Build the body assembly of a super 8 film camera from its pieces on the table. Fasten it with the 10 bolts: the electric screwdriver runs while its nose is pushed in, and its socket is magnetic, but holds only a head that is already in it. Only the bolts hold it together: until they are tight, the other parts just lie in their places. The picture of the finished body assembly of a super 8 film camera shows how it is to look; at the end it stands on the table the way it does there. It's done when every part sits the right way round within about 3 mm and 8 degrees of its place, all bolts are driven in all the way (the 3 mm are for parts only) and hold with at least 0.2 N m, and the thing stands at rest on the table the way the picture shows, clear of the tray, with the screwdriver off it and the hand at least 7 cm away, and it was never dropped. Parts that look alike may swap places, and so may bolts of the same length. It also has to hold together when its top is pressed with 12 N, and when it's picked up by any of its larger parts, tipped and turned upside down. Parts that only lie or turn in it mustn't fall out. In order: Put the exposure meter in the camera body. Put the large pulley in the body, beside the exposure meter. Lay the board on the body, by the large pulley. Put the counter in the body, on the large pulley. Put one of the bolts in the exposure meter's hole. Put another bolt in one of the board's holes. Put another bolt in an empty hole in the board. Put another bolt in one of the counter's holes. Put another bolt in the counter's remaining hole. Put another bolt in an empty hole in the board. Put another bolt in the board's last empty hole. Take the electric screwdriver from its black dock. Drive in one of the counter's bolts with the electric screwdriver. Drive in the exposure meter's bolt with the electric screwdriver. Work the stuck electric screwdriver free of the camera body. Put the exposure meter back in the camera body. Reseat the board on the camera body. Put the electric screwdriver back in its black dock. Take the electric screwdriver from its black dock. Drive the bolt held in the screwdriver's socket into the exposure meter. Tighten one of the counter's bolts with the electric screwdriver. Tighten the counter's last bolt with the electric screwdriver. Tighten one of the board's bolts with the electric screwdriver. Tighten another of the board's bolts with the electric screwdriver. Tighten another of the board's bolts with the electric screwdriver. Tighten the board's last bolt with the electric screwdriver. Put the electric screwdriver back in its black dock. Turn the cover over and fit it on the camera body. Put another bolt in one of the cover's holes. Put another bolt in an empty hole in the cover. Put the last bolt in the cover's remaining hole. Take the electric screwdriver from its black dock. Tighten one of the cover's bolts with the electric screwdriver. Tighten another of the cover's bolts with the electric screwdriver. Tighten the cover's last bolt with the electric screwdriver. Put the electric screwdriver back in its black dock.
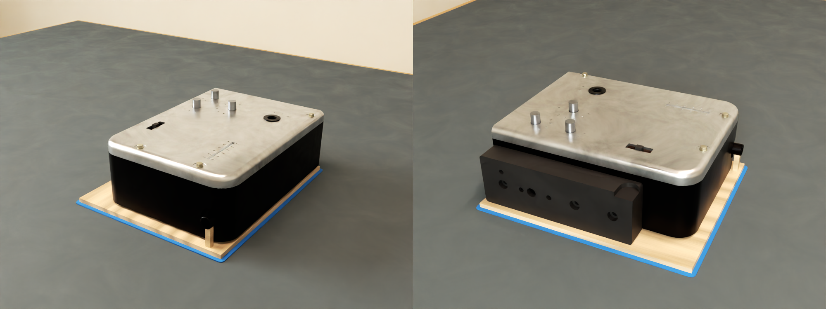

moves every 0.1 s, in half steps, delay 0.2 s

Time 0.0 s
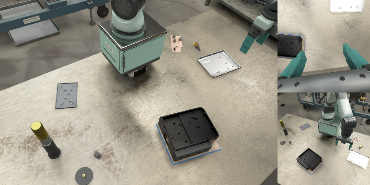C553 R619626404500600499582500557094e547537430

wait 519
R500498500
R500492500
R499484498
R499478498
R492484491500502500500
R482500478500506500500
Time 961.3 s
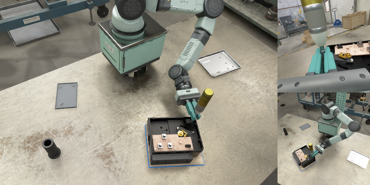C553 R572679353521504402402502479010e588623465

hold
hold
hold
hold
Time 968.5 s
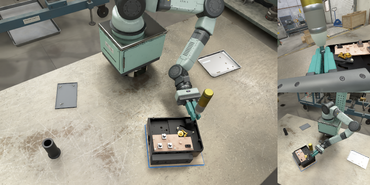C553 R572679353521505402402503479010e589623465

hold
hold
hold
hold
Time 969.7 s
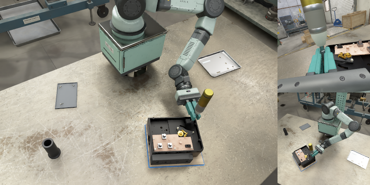C553 R572679353521505402402503479010e589623465

hold
hold
hold
hold
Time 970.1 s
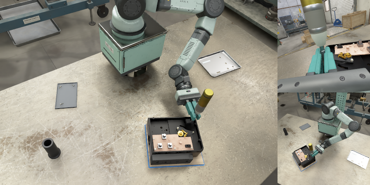C553 R572679353521505402402503479010e589623465

hold
hold
hold
hold
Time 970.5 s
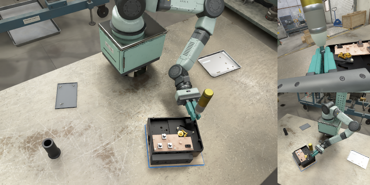C553 R572679353521505402402503479010e589623465

hold
hold
hold
hold
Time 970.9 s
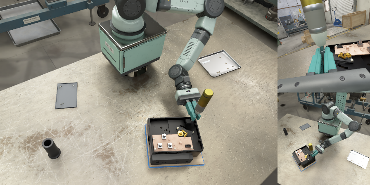C553 R572679353521505402402503479010e589623465

hold
hold
hold
hold
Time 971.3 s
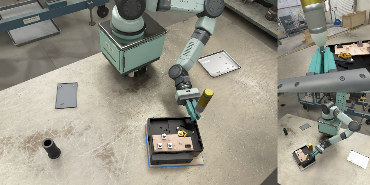C553 R572679353521505402402503479010e589623465

hold
hold
hold
hold
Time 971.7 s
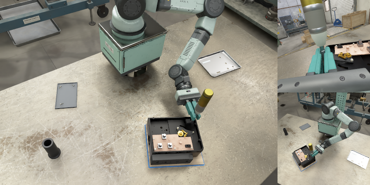C553 R572679353521505402402503479010e589623465

hold
hold
hold
hold
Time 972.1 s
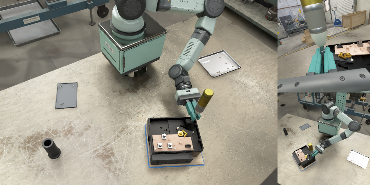C553 R572679353521505402402503479010e589623465

hold
hold
hold
hold
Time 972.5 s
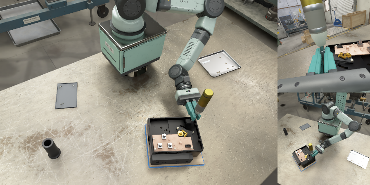C553 R572679353521505402402503479010e589623465

hold
hold
hold
hold
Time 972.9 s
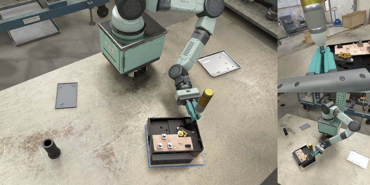C553 R572679353521505402402503479010e589623465

hold
hold
hold
hold
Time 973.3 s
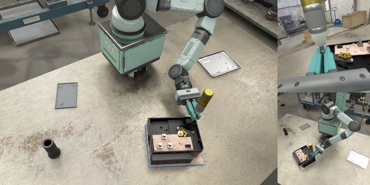C553 R572679353521505402402503479010e589623465

hold
hold
hold
R500498500
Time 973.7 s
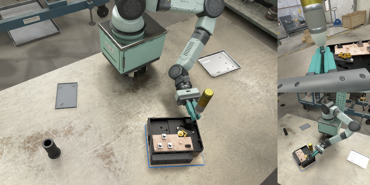C553 R572679353521505402402503479010e589623465

hold
R500500500
hold
hold
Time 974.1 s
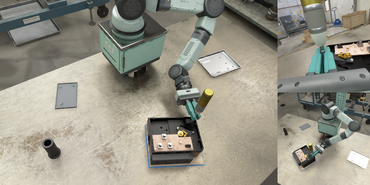C553 R572679353521505402402503479010e589623465

hold
hold
hold
hold
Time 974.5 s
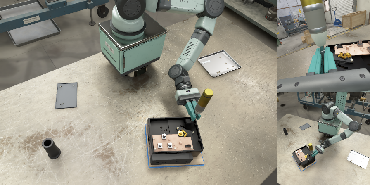C553 R572679353521505402402503479010e589623465

hold
hold
hold
hold
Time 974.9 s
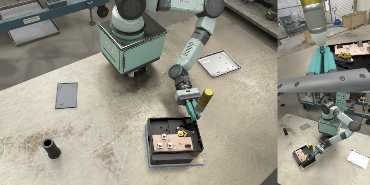C553 R572679353521505402402503479010e589623465

hold
hold
hold
hold
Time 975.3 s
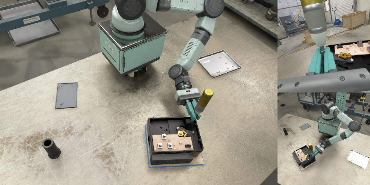C553 R572679353521505402402503479010e589623465

hold
hold
hold
hold
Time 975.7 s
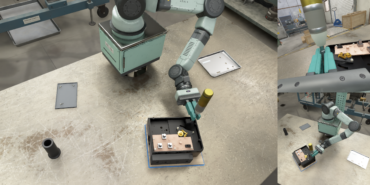C553 R572679353521505402402503479010e589623465

hold
hold
hold
R500500500502496499500
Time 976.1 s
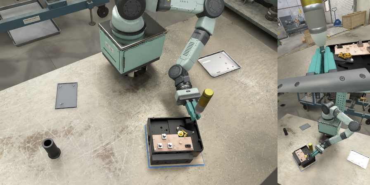C553 R572679353521505402402503479010e589623465

R501500502500492500500e498512504
R501500502500490500500
R501500502500490500500
R501500502499490498500
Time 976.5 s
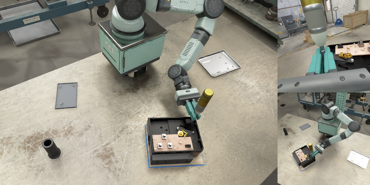C553 R572679353525505403403503476010e588625465

R501500502500492500500
R501500502500490500500
R500500500500502500500
hold
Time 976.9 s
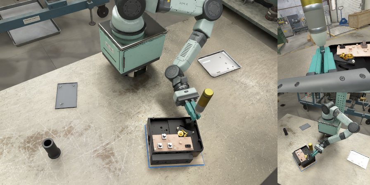C553 R572679353530505405405503470009e588627464

hold
hold
hold
hold
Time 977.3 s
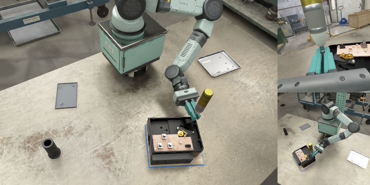C553 R572679353530505405404503471009e588626464

hold
hold
hold
hold
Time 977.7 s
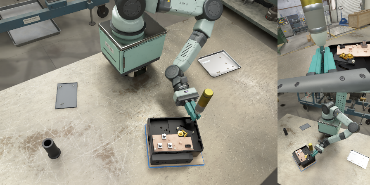C553 R572679353530505405404503471009e588626464

hold
hold
hold
hold
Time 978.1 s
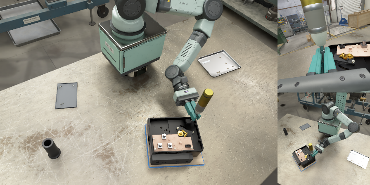C553 R572679353529505405404503471009e588626464

hold
hold
hold
hold
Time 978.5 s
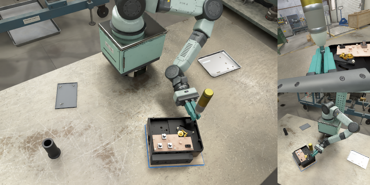C553 R572679353529505405404503471009e588626464

hold
hold
hold
hold
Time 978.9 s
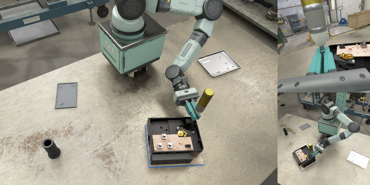C553 R572679353529505404404503471009e588626464

hold
hold
hold
hold
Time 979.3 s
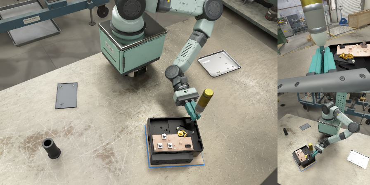C553 R572679353529505405404503471009e588626464

hold
hold
hold
hold
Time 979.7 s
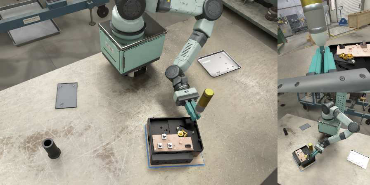C553 R572679353529505404404503471009e588626464

hold
hold
hold
hold
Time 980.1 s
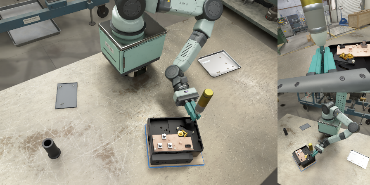C553 R572679353530505405404503471009e588626464

hold
hold
hold
hold
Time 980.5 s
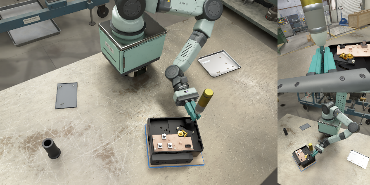C553 R572679353529505405404503471009e588626464

hold
hold
hold
hold
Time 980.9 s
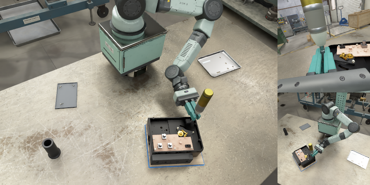C553 R572679353530505405405503470009e588626464

hold
hold
hold
hold
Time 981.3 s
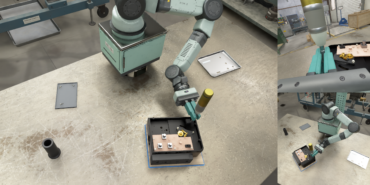C553 R572679353529505405404503471009e588626464

hold
hold
hold
hold
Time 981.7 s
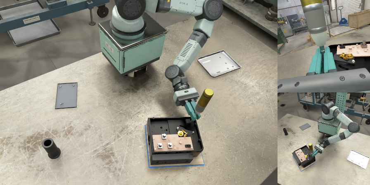C553 R572679353529505405404503471009e588626464

hold
R500500500500500500515
hold
hold
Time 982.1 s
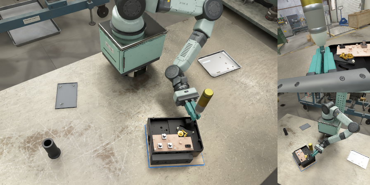C553 R572679353529505405404503471009e588626464

hold
hold
hold
hold
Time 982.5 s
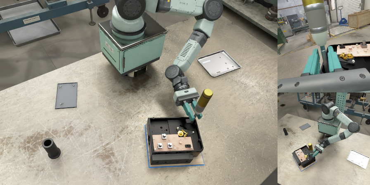C553 R572679353529505404404503471024e588626464

hold
hold
hold
hold
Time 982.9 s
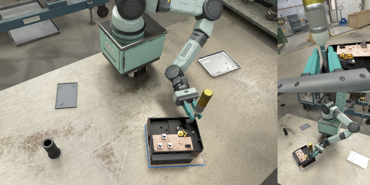C553 R572679353529505404404503471024e588626464

hold
hold
hold
hold
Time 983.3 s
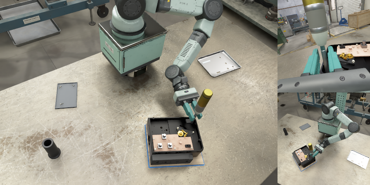C553 R572679353529505404404503471024e588626464

hold
hold
hold
hold
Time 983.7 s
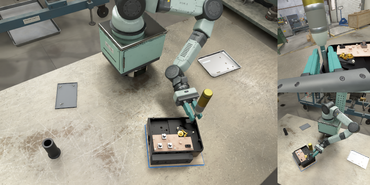C553 R572679353529505404404503471024e588626464

hold
hold
hold
hold
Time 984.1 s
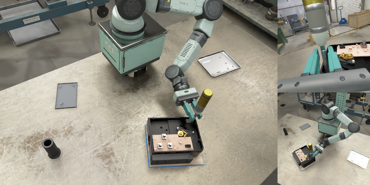C553 R572679353529505404404503471024e588626464

hold
R499500498500502500500
R497500499500508500500
R497500499500516500500
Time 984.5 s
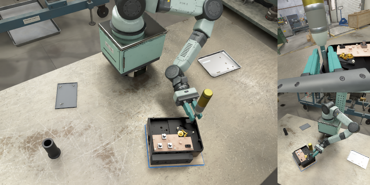C553 R572679353529505404404503471024e588626464

R497500499500524500500
R497498499500532500500
R496500500500538500500
R496500500501542502500
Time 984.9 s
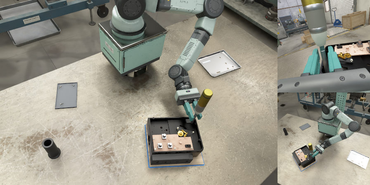C553 R571679353518505402402503482024e589623465

R494500499501544502500
R493500500501546502500
R493502500501548502500
R494500501501546502500
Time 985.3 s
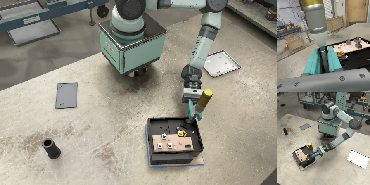C553 R571679353489505401401502511024e589614463

R492498503501546502500
R492500503501546502500
R494500501499546503500
R495500503499544503500
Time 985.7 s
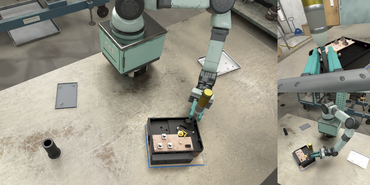C553 R569679353456505410410501544024e590607449

R495500503501544502500
R495500503500544500500
R497500502500540500500
R497500502501538502500
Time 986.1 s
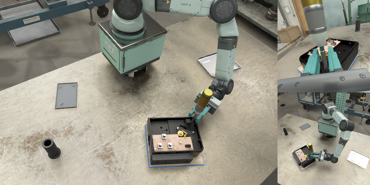C553 R568679354428505431431499572024e589608434

R497500502501530502500
R497500502498520501500
R498500501498510501500
R500500500498506501500
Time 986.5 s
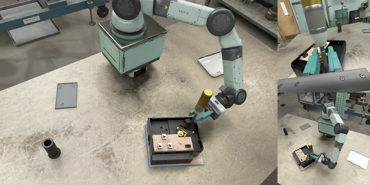C553 R568679355411505454454499589024e586614422

R502500499500502500500
hold
R500498500
hold
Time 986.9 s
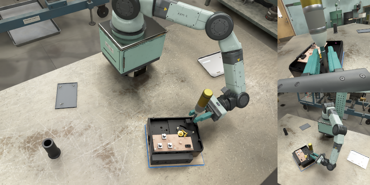C553 R568679355409504458458499591024e586616421

hold
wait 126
R500502500
R500502500503500501500
hold
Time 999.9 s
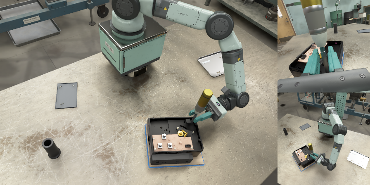C553 R568679355409504458458499591024e586615421

hold
R500500500500500500476
hold
hold
R500500500
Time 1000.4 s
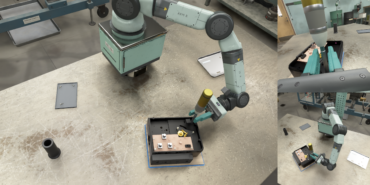C553 R568679355409504458458498591016e586615421

hold
hold
hold
hold
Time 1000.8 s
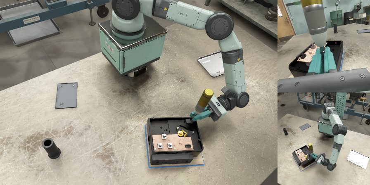C553 R568679355410504458458498591010e586615421

hold
hold
hold
hold
